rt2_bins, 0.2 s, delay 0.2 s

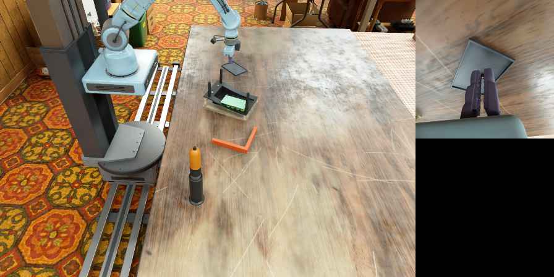R 580 84 797, 5 0 -100, 18 98 0, 6. Base. Camera 577 -1227 1508, -6 72 -69, 100 9 0

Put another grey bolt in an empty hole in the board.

0 127 104 154 134 149 94 242 128 128 128
